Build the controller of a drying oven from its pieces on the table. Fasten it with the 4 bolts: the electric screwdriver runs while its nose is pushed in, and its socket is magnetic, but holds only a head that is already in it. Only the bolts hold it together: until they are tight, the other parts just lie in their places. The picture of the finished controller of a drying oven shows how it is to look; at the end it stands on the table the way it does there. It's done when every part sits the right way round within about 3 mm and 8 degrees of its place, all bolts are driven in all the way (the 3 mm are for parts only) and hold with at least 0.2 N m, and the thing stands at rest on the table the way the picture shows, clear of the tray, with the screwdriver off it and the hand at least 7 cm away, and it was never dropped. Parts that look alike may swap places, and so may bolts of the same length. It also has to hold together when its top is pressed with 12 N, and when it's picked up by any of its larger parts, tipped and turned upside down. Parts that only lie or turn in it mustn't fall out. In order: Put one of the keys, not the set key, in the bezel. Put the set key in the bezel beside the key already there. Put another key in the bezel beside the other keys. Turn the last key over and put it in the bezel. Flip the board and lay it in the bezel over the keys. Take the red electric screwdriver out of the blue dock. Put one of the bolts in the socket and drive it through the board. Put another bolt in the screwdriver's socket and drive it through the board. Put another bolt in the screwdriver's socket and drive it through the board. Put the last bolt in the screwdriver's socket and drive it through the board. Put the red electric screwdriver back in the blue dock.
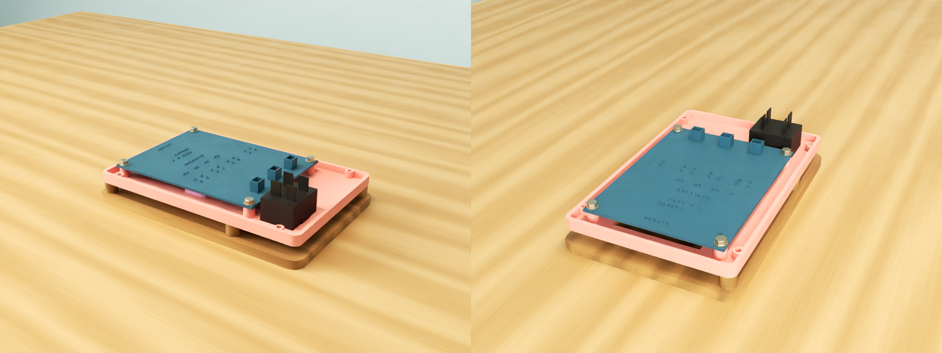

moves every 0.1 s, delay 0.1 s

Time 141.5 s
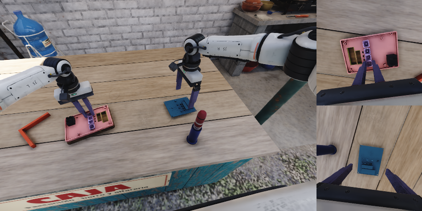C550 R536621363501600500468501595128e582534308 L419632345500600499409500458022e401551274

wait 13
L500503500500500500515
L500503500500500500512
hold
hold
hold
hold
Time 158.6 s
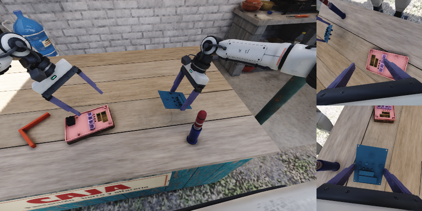C550 R524614353460591491471497596111e596539302 L434601338542590508439534428121e386546262

R468460473493502526500 L530468486494485476500
R468456473493502526500 L528468486493486475500
R470456472492502527500 L529468485491487475500
R472457471492501527500 L530469485490488475500
R470458473493501526500 L530469486490489475500
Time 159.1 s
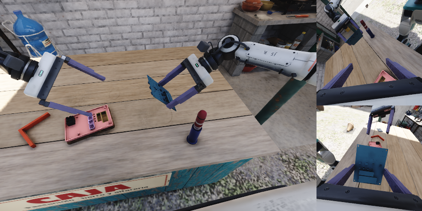C550 R507591338422560484477496597111e609543294 L450583330575565513480541411128e378550251

R468459475493501526500 L529468487489490474500
R468462476492501525500 L528468487488492474500e496509486
R472465477493501523500 L528469487487493475500
R475470480494500520500 L527471488488495476500
R479476485495500516500 L524474489488497477500
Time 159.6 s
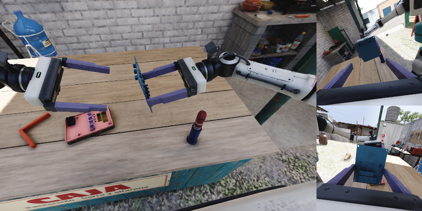C550 R490571324403517481480498598111e612554288 L465566322594528517512521403128e375556242

R484484490497500511500 L521478492490498480500
R490490492498500507500e497507500 L518483493492499484500
R495495495499500504500 L514488494494500489500
L509493497497500493500
L504497499499500496500
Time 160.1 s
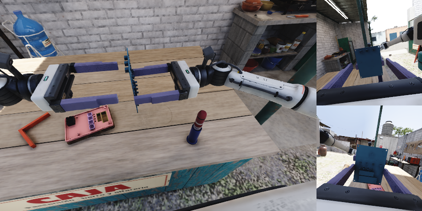C550 R484564320402501480480500598111e610560288 L475556319598502518518500402128e376563239

hold
L500500500
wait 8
L501500500
L503501501
L507501502
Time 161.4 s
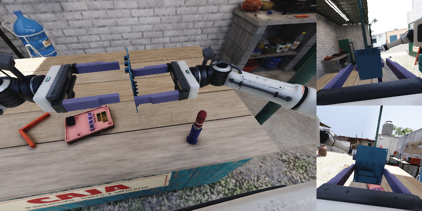C550 R484564320402501480480500598111e610560288 L476556319598500518518500402128e377564239

L509500503
L511500503500499499500
L512501504
L511501503
L509500502
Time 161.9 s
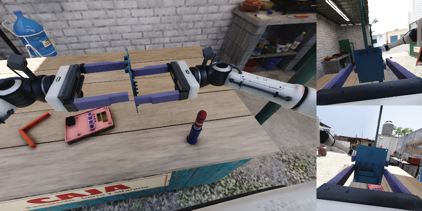C550 R484564320402501480480500598111e610560288 L481556320598499518518499402128e379566242

L507501501
L505500501
L503500501
hold
hold
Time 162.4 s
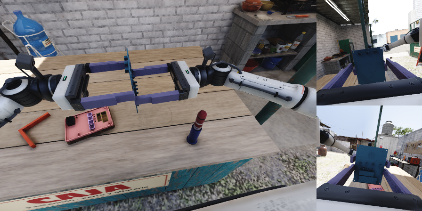C550 R484564320402501480480500598111e610560288 L484556321598499518518499402128e380567244

L500500500500500500460
L500500500500500500460
L500500500500500500460
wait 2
L500500500500500500460
L500500500500500500490
L500500500500500500490
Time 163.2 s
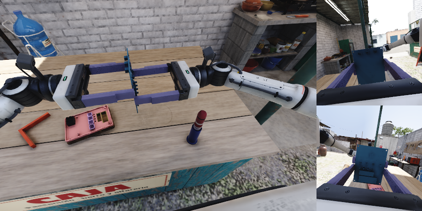C550 R484564320402501480480500598111e610560288 L484557321598499518518499402111e380567244

L500500500500500500490
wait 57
R500500500500500500517
hold
hold
hold
hold
hold
hold
hold
hold
hold
hold
R502500500 L499500500
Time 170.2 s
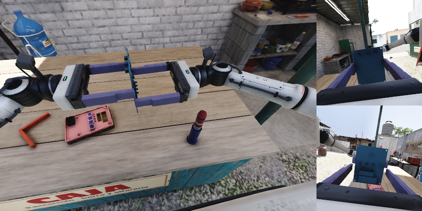C550 R484564320402501480480500598128e610560288 L484557321598499518518499402111e380567244

R505500501
R510501501500500499500 L497500499499500500500
R514502502500500497460 L495500499497500500500
R518503501501500493460 L492502499494500501500
R522505500502500488460 L489505499490500502500
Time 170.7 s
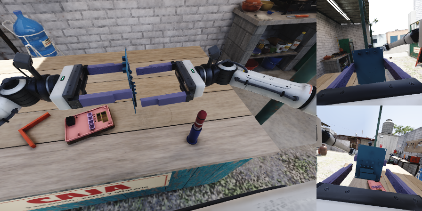C550 R489565321402505481481500598128e612558286 L482557320598500518518496402111e380566243

R525507499503500483500 L486507500486499504500
R527509498504499479460 L484509501481499505500
R528511497505499475460 L483513501477498506500
R529512497505500472476 L483516500474496506500e491477498
R530512497505501471500e504470498 L482517501473495507500
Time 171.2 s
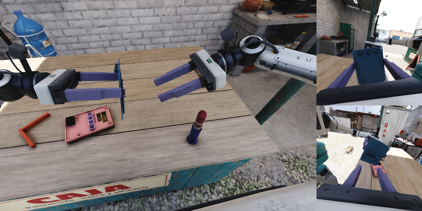C550 R504569319411542482481501598056e620544283 L474562321597515518522465409111e376558241

R532511496505500471500 L482517503473494507500e496481501
R532511496505500471500e498476503 L484518503474493507500
R533512496505501471500 L484519503474492507500e497487502
R533508496505500471500e492478507 L484516503474490508500
R533510495504500471500 L487519503474489507500
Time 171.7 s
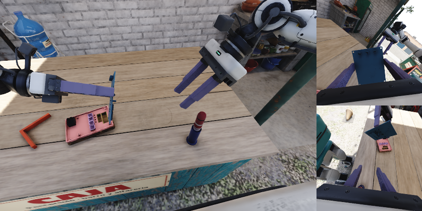C550 R521576317445583489484502599056e620532283 L465573323591537517540430441111e373547242

R531507496505501472500 L487516504475488507500
R529510495505501474500 L487517504475488507500
R525510495504500478500 L485518505476486508500
R520508496503500482500 L484519505477485508500
R514506497502500486500 L483518505477484508500
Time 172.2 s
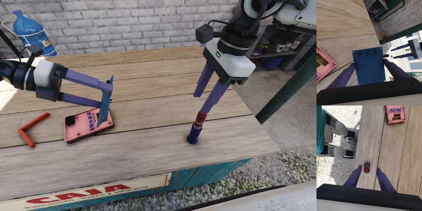C550 R537579315489599497486501599056e614522288 L457582325580558516560420490111e374540245

R509504498502500491500 L484518505478483508500e504485509
R505502499501500495500 L484518504479482508500
L485518503480482508500
L485518503480481509500
L484517503481480509500
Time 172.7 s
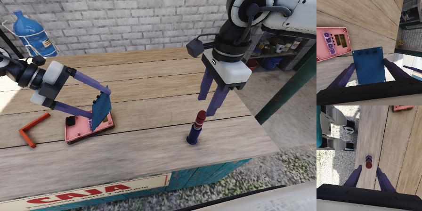C550 R540581314501600500486500599056e611520291 L448593327565575512565436541111e376535249

L484517503483479509500
L484518504484478509500
L485518503484478509500
L485517503485477509500
L485516503487476510500
